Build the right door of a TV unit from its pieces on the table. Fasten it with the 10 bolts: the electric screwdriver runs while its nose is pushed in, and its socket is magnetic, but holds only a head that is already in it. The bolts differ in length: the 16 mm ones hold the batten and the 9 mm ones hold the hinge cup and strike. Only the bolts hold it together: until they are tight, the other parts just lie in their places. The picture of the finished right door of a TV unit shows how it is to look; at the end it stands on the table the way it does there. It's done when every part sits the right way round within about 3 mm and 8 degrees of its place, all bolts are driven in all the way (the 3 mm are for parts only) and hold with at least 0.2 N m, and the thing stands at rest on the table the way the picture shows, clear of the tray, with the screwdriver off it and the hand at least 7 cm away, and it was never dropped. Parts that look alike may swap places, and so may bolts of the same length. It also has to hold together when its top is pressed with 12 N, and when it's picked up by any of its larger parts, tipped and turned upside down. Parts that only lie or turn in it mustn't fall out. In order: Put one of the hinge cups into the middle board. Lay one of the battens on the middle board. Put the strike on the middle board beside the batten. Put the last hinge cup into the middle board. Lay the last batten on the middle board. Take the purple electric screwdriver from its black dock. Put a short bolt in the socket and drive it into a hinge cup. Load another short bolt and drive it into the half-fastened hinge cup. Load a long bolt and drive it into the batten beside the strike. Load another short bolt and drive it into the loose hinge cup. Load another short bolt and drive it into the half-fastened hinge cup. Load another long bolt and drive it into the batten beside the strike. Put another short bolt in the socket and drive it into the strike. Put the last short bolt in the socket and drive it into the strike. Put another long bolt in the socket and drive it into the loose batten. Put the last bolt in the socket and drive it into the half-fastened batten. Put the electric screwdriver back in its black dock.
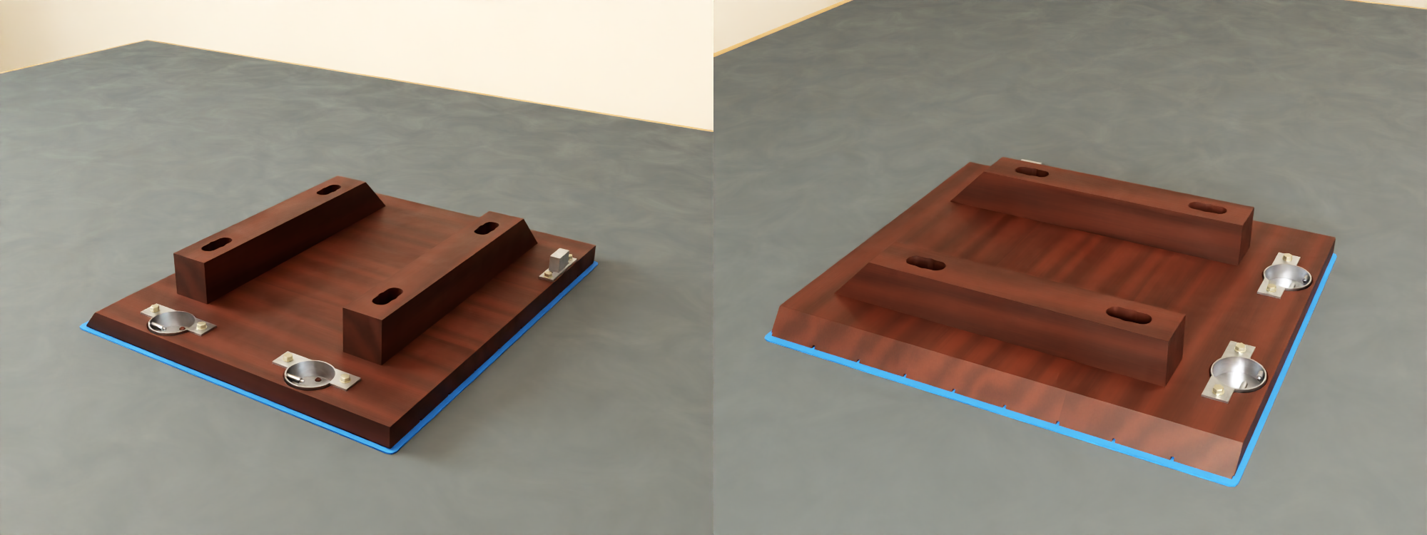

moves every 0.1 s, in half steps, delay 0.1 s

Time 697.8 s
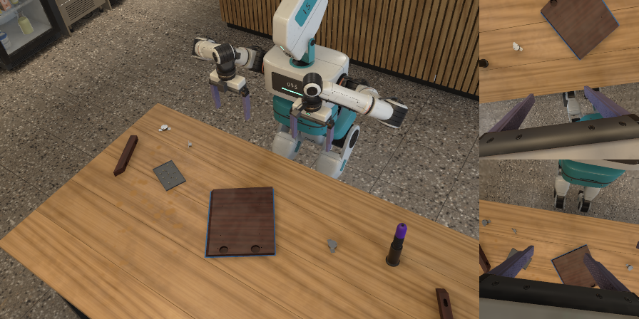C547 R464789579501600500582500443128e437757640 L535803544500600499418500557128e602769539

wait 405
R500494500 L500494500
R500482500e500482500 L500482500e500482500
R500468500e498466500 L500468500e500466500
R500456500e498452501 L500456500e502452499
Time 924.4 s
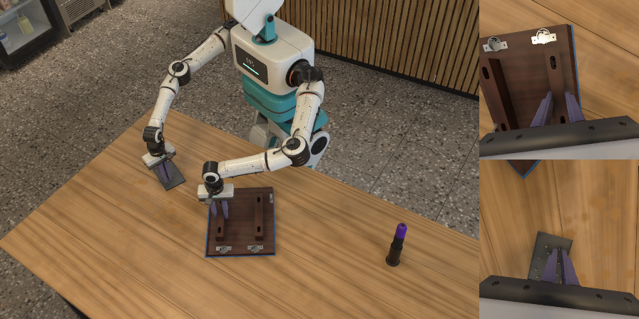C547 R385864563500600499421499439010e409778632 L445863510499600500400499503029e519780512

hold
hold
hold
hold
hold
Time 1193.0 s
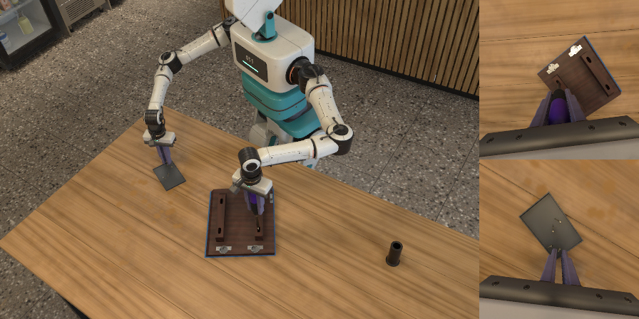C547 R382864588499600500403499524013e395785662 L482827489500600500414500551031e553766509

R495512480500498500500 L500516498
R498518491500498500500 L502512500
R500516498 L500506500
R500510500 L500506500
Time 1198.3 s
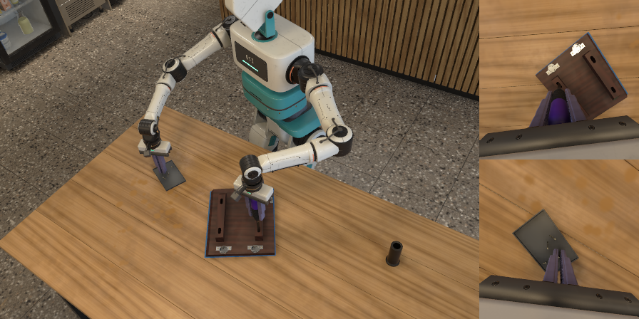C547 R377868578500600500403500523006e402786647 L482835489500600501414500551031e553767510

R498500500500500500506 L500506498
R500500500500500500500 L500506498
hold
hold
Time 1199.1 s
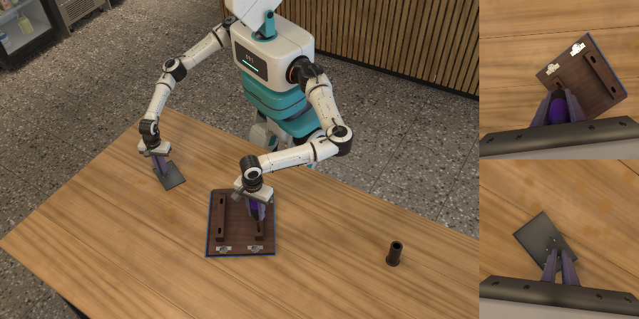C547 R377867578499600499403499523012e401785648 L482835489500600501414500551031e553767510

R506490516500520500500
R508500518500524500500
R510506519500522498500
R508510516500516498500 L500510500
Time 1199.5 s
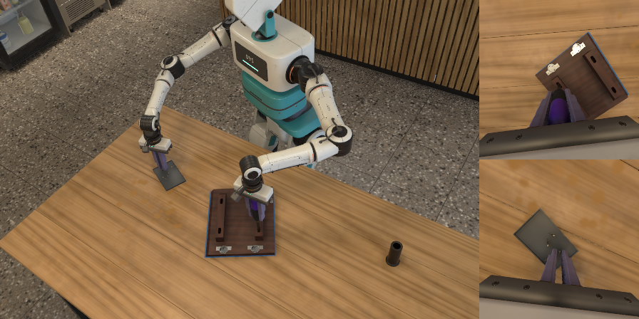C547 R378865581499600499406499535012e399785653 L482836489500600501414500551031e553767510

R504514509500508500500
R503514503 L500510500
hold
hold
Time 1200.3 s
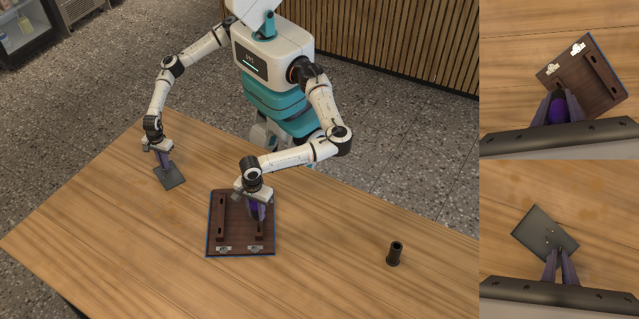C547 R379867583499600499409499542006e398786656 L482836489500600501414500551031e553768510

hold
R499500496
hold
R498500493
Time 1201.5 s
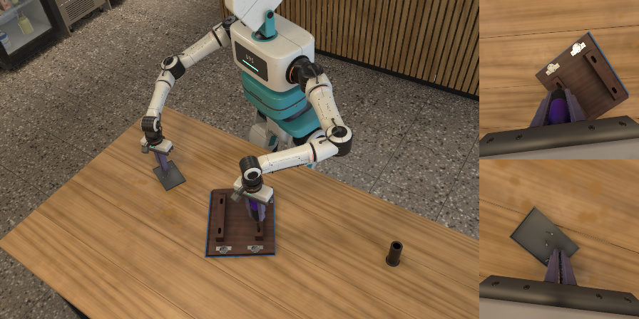C547 R379868582499600499409499542004e399786654 L482836489500600500414500551031e553768510

hold
hold
hold
L500508500
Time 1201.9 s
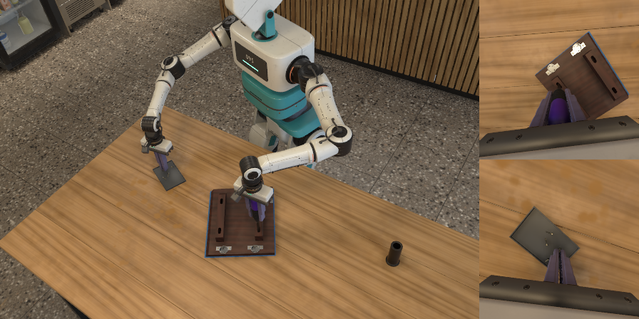C547 R379868582499600499409499542004e399786654 L482837489500600500414500551031e553768510

hold
L500510500
hold
L500510500
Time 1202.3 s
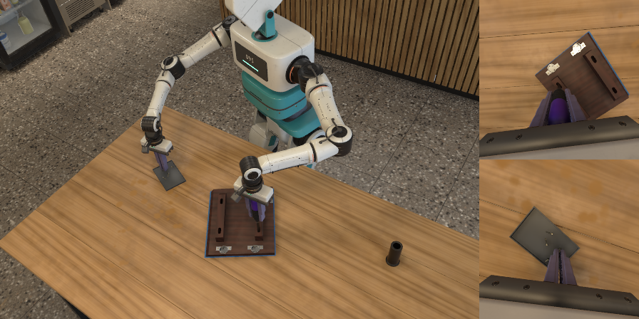C547 R379868582499600499409499542004e399786654 L482837489500600501414500551031e553768510

L500510500
L500510500
hold
L500510500
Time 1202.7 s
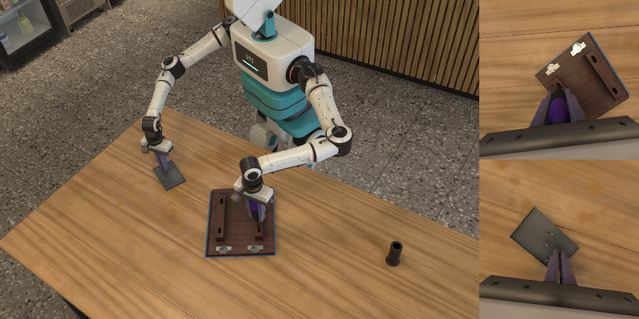C547 R379868582499600499409499542004e399786654 L482837489500600500414500551031e553768510

hold
hold
hold
L498510500
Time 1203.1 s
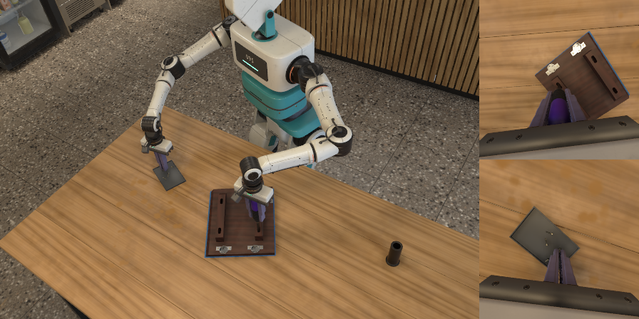C547 R379868582499600499409499542004e399786654 L482837489500600500414500551031e553768510

hold
L500510500
hold
L500510500
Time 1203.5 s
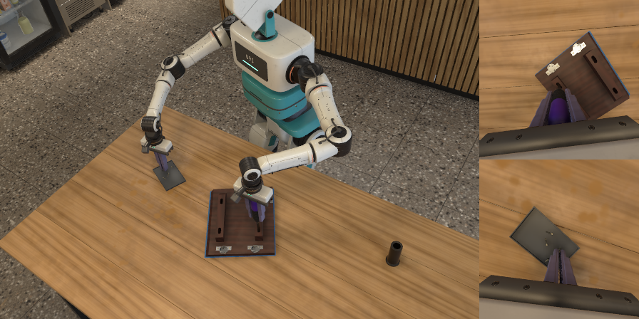C547 R379868582499600499409499542004e399786654 L482837489501600501414500551031e553768510

hold
hold
L500512500
hold
R500502498500500500497
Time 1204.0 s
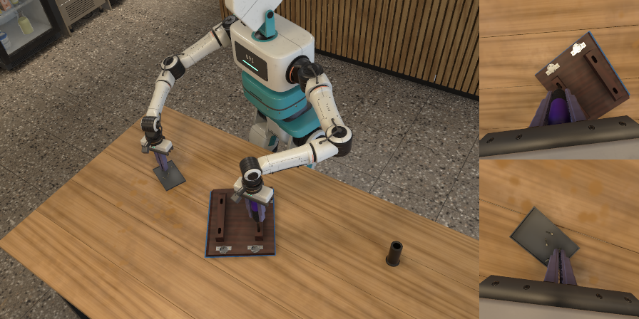C547 R379868582499600499409499542004e399786654 L482838489500600501414500551031e553768510

hold
hold
hold
R498502500
hold
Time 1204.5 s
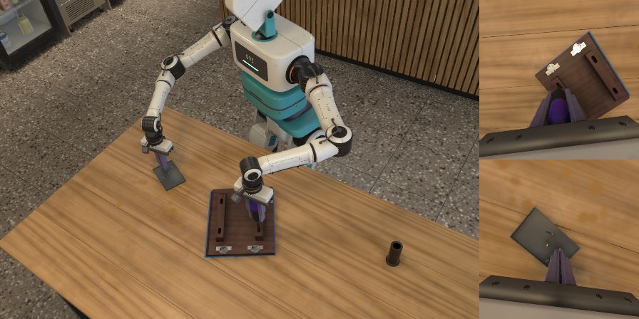C547 R379868582499600499409499542002e399786654 L482838489500600501414500551031e553768510

hold
hold
hold
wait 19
R500486500 L502500500
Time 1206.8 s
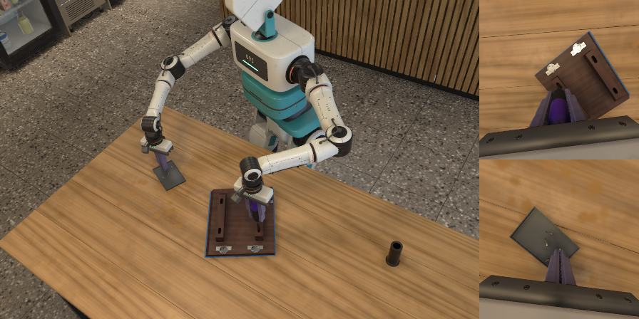C547 R379868582499600499409499542002e399786654 L482838489500600501414500551031e553768510

R504466501 L504482501
R515452508490490491500 L502460500
R530448520478476480500 L500438502
R538454530467466476500 L487438528
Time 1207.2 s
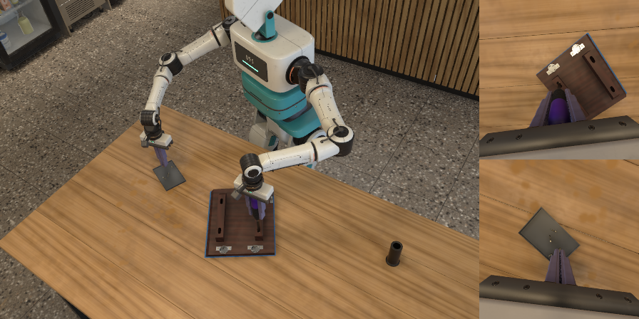C547 R382858584505599491406508534002e395784663 L482830489500600500414500551031e553766510

R541464533461462474500 L469452560
R543472535457462475500 L458466580
R544474538454464479500 L450476587
R544474538451464480500 L450480589
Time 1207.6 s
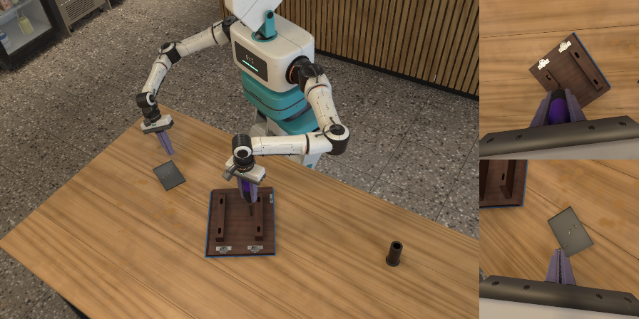C547 R390852591525592469404528505002e393786681 L475822502500600500414500551031e550765509

R543474535451466482500 L452478589e447488497
R542474537448468485500 L454478590
R543472541446472487500 L456480588
R543470541445474489500 L458482589
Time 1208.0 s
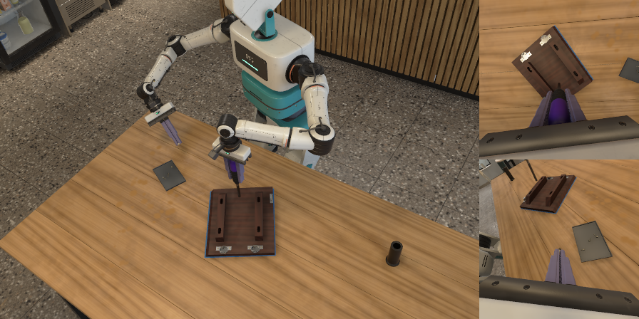C547 R399846600546571446411534469002e397791702 L464818522500600500414500551031e538763508

R541466537442476492500 L460482587500502500500
R541466537442478494500 L460484587
R543468541442482494500 L456484588e428486518
R546472538441486496500e538528540 L454482590
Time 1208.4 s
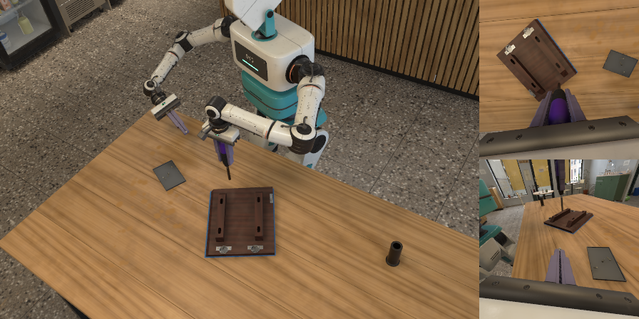C547 R409838610561536429421517441002e407797719 L453814544500600500415500552031e519761511

R546472530443488497500 L454476588
R541482508461492499500 L456472586
R538500480484496498500 L456476586
R525502475496498499500 L456476588e432466543
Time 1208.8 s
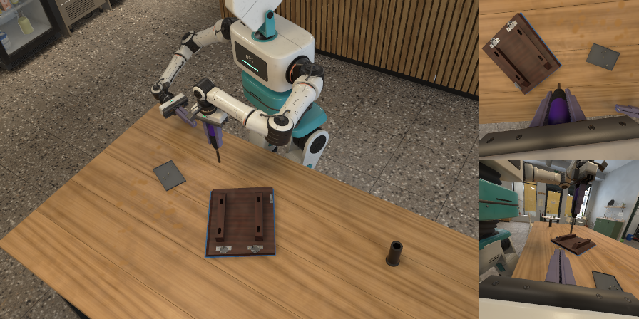C547 R417834613565514425425500434002e413801723 L444809561501600500415501552031e505757516

R509502490 L457480591
L456482590
L454484590
L455482586
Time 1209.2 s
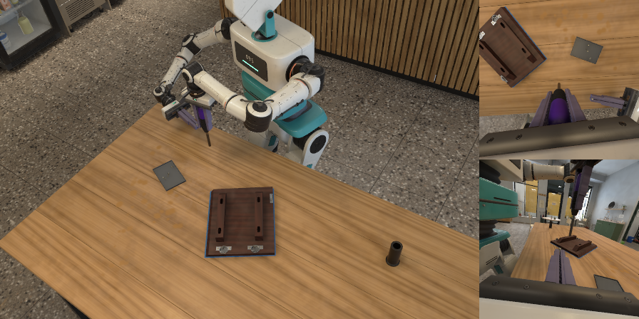C547 R419834611565513426425500434002e413803721 L434805581501600500415501552031e489751527

L459480585
R502500500 L459482585
L457488584
L463498569
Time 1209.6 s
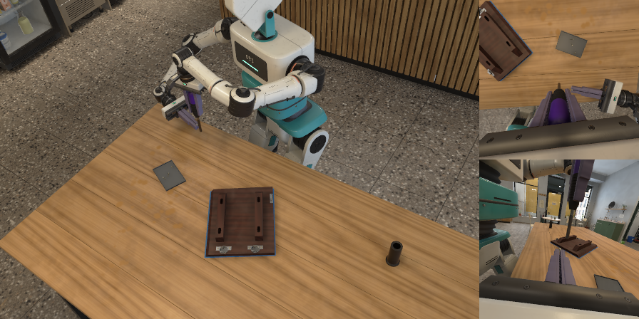C547 R420834611566513426425500434002e413803721 L423802602501600500415501552031e473747547

L473508551
L483510529
hold
hold
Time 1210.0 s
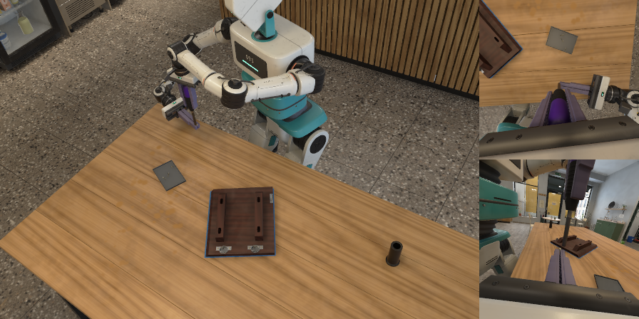C547 R420834611565513426425500434002e413803721 L419803609500600500415500552031e470748554

hold
hold
hold
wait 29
L501500504
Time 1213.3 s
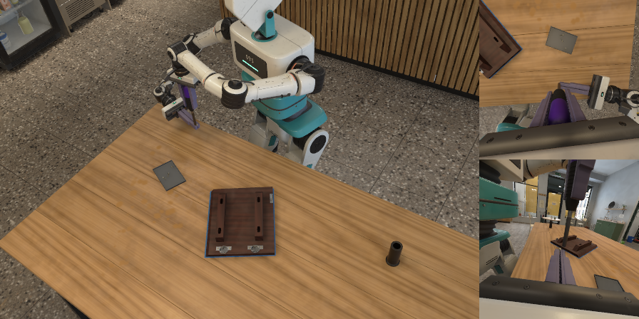C547 R420834611565513426425500434002e413803721 L419803609500600500415500552031e470748554

L506500510
L508502510
L506506508
L503508505
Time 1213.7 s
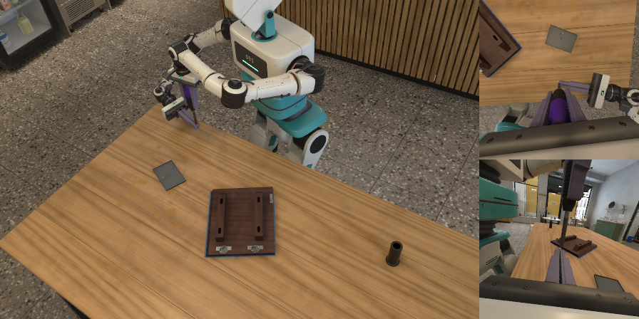C547 R420834611565513426425500434002e413803721 L420804611500600500415500552031e469748554

L501506502
L500506500
L500508500
L500508500
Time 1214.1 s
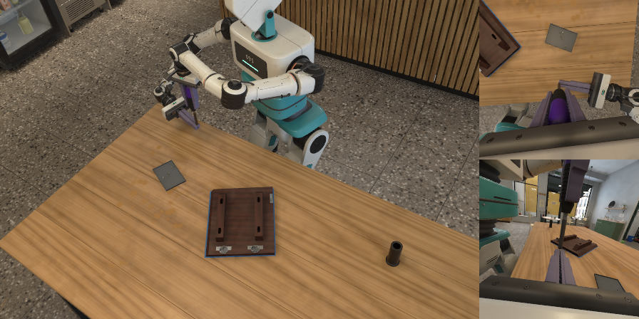C547 R420835611565514426425500434002e413803721 L420806611500600500415500552031e469749554

L500510500
L500510500
hold
R500492498
